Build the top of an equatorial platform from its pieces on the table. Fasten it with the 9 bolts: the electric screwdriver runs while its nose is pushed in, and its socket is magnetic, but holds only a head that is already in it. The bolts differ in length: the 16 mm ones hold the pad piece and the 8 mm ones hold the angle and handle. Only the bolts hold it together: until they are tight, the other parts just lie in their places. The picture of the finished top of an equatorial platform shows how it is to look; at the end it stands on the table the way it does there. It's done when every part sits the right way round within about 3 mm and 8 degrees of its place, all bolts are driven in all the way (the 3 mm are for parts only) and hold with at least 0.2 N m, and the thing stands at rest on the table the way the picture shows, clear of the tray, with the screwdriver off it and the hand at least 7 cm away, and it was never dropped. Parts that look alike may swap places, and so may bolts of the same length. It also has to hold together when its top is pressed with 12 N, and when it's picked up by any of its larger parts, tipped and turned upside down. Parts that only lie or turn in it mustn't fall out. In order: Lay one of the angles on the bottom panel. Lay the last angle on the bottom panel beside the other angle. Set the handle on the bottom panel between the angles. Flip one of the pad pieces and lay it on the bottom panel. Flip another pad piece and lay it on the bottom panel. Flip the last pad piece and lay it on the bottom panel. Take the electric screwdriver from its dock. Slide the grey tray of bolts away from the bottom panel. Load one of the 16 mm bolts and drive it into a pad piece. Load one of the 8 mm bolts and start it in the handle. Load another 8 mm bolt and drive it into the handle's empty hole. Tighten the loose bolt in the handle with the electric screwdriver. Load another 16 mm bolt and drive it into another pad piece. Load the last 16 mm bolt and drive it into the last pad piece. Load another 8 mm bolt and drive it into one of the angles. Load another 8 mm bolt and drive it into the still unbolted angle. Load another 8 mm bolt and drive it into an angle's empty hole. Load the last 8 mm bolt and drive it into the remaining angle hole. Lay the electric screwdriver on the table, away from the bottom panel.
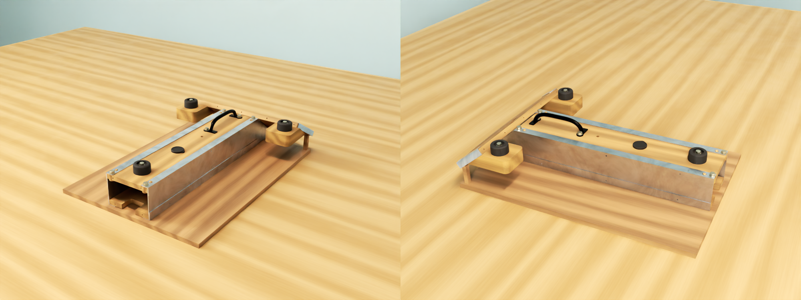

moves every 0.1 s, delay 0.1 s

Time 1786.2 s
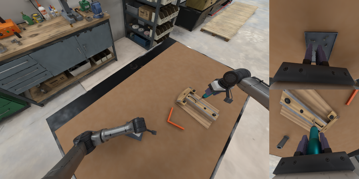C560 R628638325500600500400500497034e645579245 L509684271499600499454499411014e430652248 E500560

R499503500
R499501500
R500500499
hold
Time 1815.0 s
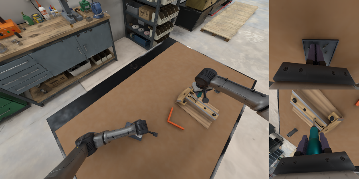C560 R611638326540591499409540497034e637579259 L512690269499600500453499412003e433653246 E500560

L500500500
hold
hold
hold
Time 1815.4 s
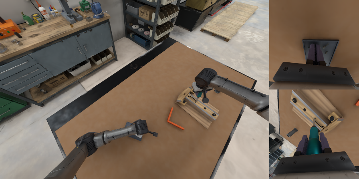C560 R611638326540591499409540497034e637579259 L512690269499600500453499412003e433653246 E500560

hold
hold
L500500500500500500507
hold
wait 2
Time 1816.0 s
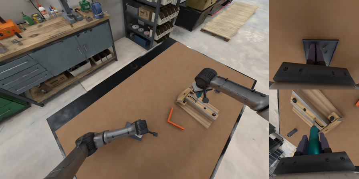C560 R611638326540591499409540497034e637579259 L512690269499600500453499412003e433653246 E500560

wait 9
L500498501
L500496501
L501494504500499500500
L502492507500498500500
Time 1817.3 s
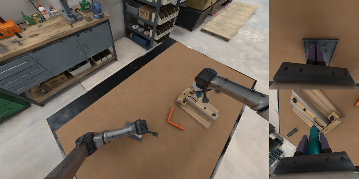C560 R611638326540591499409540497034e637579259 L511689269499600500453499412003e433653246 E500560

L504492513500496500500
L506492520500494500500
L506495526500492500500
L506498530500490500500
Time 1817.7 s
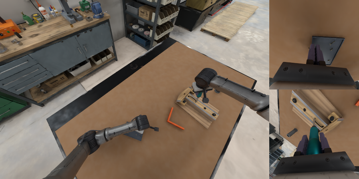C560 R611638326540591499409540497034e637579259 L513686276499600499459499409003e436652249 E500560

L505502530500490500500e511494511
L506505528500491499500
L505508522500493499500
L503509514501496500500
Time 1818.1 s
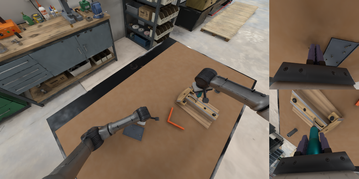C560 R611638326540591499409540497034e637579258 L515687289500600498473498404003e441650253 E500560

L501508507501498500500
L501506502
L501504500
hold
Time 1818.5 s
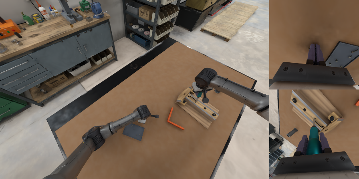C560 R611638326540591499409540497034e637579259 L516690292500600499476499403003e443649254 E500560

L500501500
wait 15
L500500500500500500515
L500500500500500500507
hold
hold
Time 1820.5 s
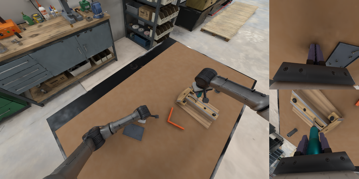C560 R611638326540591499409540497034e637579259 L516691292500600499476499403003e443650253 E500560

hold
L501500501500500500497
hold
hold
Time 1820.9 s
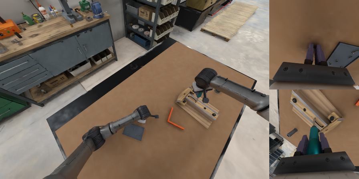C560 R611638326540591499409540497034e637579259 L516691292500600499476499403009e443650253 E500560

L500499500
L500499500500500500497
hold
L500499500
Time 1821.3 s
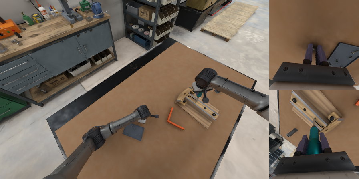C560 R611638326540591499409540497034e637579259 L516691292500600499476499403014e443650254 E500560

L500498500500503500500
L501496500500508500505
L501495502500516500505
L501496504500525500500e495489516
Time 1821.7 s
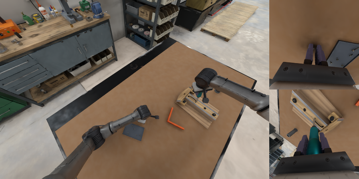C560 R611638326540591499409540497034e637579259 L516689292500600499467499406011e443649254 E500560

L501498505500532500500
L501499506500536500500
L502500505500536500500
L502500504500536500500
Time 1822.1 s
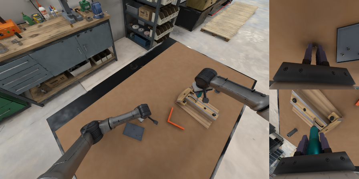C560 R611638326540591499409540497034e637579258 L517689293499600500426499433016e441644261 E500560

L501499505500536500500
L501499505500536500500e497485517
L501500505500536500500
L501500506500536500500
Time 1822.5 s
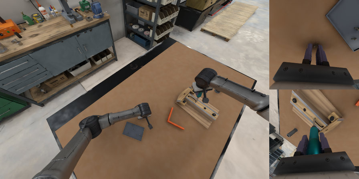C560 R611638326540591499409540497034e637579259 L517688295499600500402499482016e439638268 E500560

L501500504499531500500
L501499503499521500500
L501499502500512500500
L501500501500506500500
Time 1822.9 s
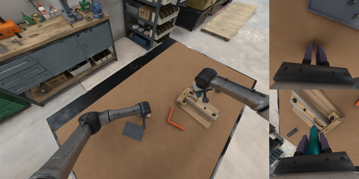C560 R611638326540591499409540497034e637579259 L517688296499600500402499522016e439634272 E500560

hold
hold
hold
hold
hold
hold
hold
L500500500
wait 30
L500500500500499500497
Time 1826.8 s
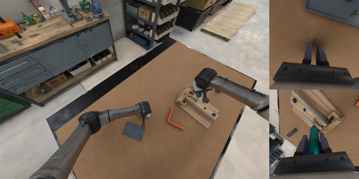C560 R611638326540591499409540497034e637579259 L517688296499600500403499525016e439633273 E500560

L500501500
L500504500
L500506500
L500507500
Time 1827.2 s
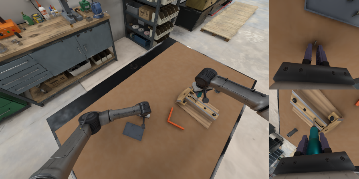C560 R611638326540591499409540497034e637579259 L517689296499600500403499524013e440634272 E500560

L500507501501499500497
L500505501
L500503500500500500500
hold
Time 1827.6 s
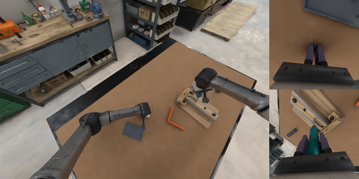C560 R611638326540591499409540497034e637579259 L517692296499600501403499523009e440635272 E500560

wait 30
L500501500500500500491
hold
hold
hold
hold
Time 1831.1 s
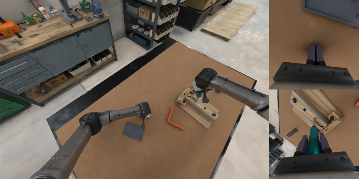C560 R611638326540591499409540497034e637579258 L517692296499600500403499523002e440635272 E500560

hold
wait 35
R500498501 L500499499
R500496501 L501496499
R496492499 L502491498499499499500
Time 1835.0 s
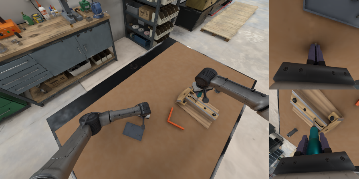C560 R611637326540591499409540497034e637579259 L517692296499600500403499523002e440635272 E500560

R491490497500500501500 L504488497497497497500
R483489494500500502500 L506488493494494494500
R474488491500500503500 L507488489491492491500e494503496
R466489489500500504500 L509491485487488489500
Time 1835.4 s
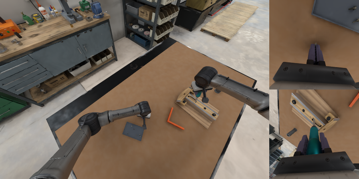C560 R605633324538592499408538497034e637578259 L519687294506600494402507517002e439635271 E500560

R462490488500500505500 L511494483484485486500
R459491487500500505500 L511496482482484485500
R456491486500500505500 L510497483482483484500
R456492486500500506500e491499512 L508498487482482485500
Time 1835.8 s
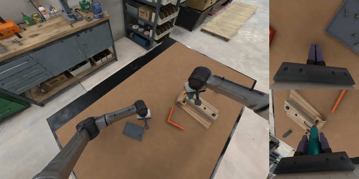C560 R588629318532595500405532498034e635578261 L524684287530592474405528490002e435640265 E500560

R458494486500500506500 L507497490483483486500
R457492486500500505500 L506496493483482487500
R456490486500500505500 L503496495482481487500
R456491486500500506500 L500495497481481486500
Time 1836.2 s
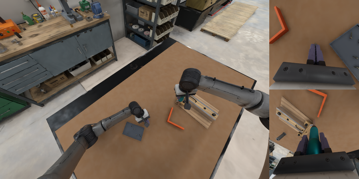C560 R569626311524597500403524498034e630578267 L527682283557574464420540456002e432648255 E500560

R458493486500500506500e484499516 L498493500481480487500
R458492487500500505500 L495492503481480488500e489511476
R456490489501500505500 L491493505481480488500
R455490487500500506500e477500520 L486493508480479487500
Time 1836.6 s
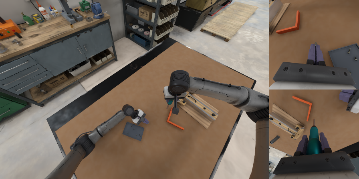C560 R551620303515599500401515499034e622576272 L525677282580550466445536425002e427651244 E500560

R457490485500500506500 L483492510480478487500
R458493485500500505500 L481495512480479488500
R456494485500500505500 L481496513481480488500
R459496486500500505500 L484496512484482490500
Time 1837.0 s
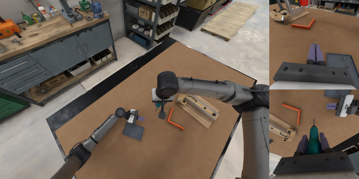C560 R532618298507600500400507498034e611578283 L517675288595525484480516403002e423657232 E500560

R465498487501500505500 L490495509487486493500
R473502490501500504500 L499496506491491495500
R479506494500500503500 L505496504495495497500
R487510497 L506497503
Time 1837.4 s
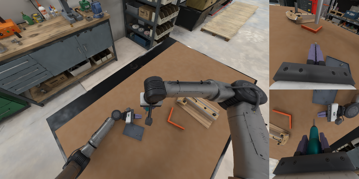C560 R517618293501600501400501498034e600580289 L513674292599513499499500400002e423660224 E500560

R494512499 L505497501500499500500
R498511500 L504498500
R500507500
R500503500
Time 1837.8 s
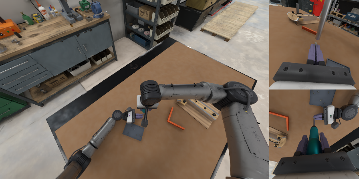C560 R515623292500600501400500498034e597584290 L515673292599513500501499400002e424660223 E500560

R500500500
hold
hold
hold
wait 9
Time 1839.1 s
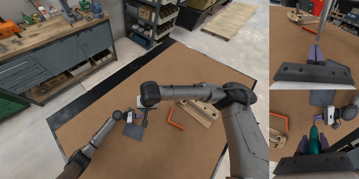C560 R515624292500600501400500498034e597584290 L515673292599513500501499400002e424660223 E500560

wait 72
R501501501
R501503501
R501503501
R501503500
R500503500
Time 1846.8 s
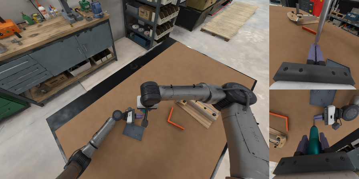C560 R515625292500600501400500498034e597585290 L515673292599513500501499400002e424660223 E500560

R500502500
R500501500
hold
hold
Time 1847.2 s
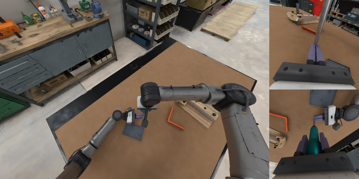C560 R515626292500600501400500498034e597586290 L515673292599513500501499400002e424660223 E500560

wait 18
R499499501
R499498501
R499497501
hold
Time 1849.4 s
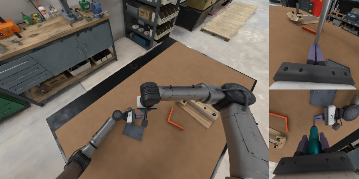C560 R515626293500600501400500498034e597585290 L515673292599513500501499400002e424660223 E500560

R500499500
R500501500
R500502500
R500503500e501499499
